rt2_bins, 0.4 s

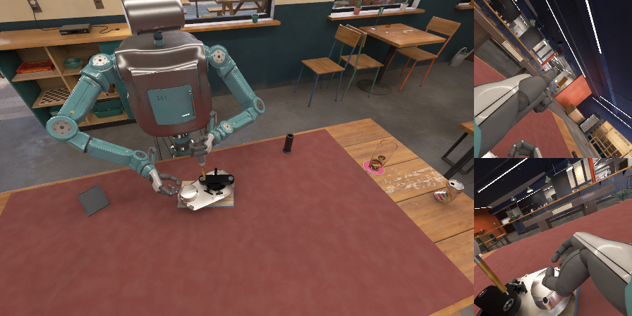R 499 -41 105, 24 88 -41, 97 -25 4, 5, tips 18 33 107, 18 61 108, 7 44 74. L 480 5 301, 7 -99 13, -99 -9 -9, 0, tips 66 -95 80, 22 -42 76, 5 -42 75. Base. Camera 1105 17 850, -67 21 -71, 29 96 1

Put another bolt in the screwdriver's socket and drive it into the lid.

0 128 128 128 128 128 128 242 128 128 128 128 128 128 128 128 128 131 125 125 128 128 128 255 128 128 128 128 128 128 128 128 128 128 128 128
